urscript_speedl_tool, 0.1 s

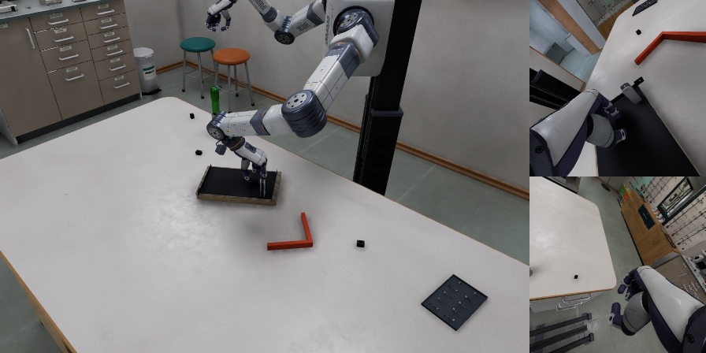R -195 516 1751, 0 100 0, -99 0 -16, 9, tips 17 30 106, 18 65 108, 6 44 74, -10 40 66, -21 39 59. L -32 812 1091, 2 100 -1, -99 2 13, 7, tips 15 -31 124, 16 -62 125, 7 -45 63, -10 -43 56, -22 -42 51. Base. Camera 856, 0 59 81, 100 0 0

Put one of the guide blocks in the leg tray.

speedl(in_tool([0.000, 0.000, 0.000, 0.00, 0.00, 0.00]), a=5) # right
rq_move(230) # right
set_thumb([0.000, 0.000, 0.000]) # right
set_index([0.000, 0.000, 0.000]) # right
set_middle([0.000, 0.000, 0.000]) # right
set_ring([0.000, 0.000, 0.000]) # right
set_little([0.000, 0.000, 0.000]) # right
speedl(in_tool([0.000, 0.000, 0.000, 0.00, 0.00, 0.00]), a=5) # left
rq_move(255) # left
set_thumb([-0.010, 0.050, 0.010]) # left
set_index([-0.010, -0.050, 0.010]) # left
set_middle([0.000, 0.000, 0.000]) # left
set_ring([0.000, 0.000, 0.000]) # left
set_little([0.000, 0.000, 0.000]) # left
set_base([0.000, 0.000, 0.00])
